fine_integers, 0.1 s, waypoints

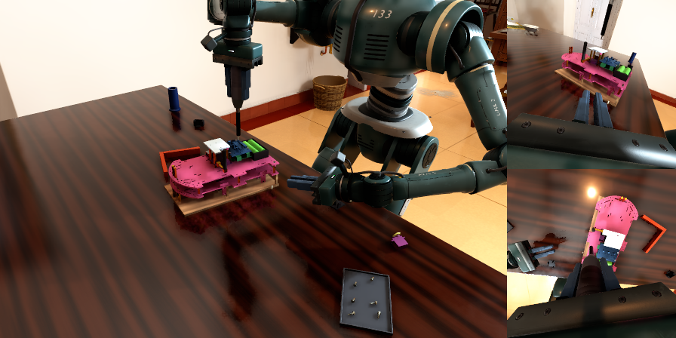R 485 -63 298, 1 1 -100, 34 -94 0, 31. L 434 96 100, 33 -92 -22, -94 -34 0, 9. Base. Camera 1031 685 634, -53 -67 -51, -78 62 0
48499,-6298,29805,-30879,-5474,-108,3139,43402,9552,10042,16460,-11581,13181,928,0,0,0

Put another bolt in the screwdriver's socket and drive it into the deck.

47296,-15611,28944,-30907,-5471,-84,24,43377,9491,10032,16422,-11553,13213,964,6,74,-2
